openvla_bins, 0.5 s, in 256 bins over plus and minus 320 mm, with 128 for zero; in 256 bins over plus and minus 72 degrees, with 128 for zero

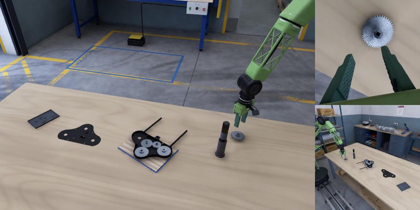R 436 99 1334, 0 81 58, -77 37 -52, 50. Base. Camera 923, 0 -81 -59

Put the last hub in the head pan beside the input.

126 136 126 128 128 128 123 128 128 128
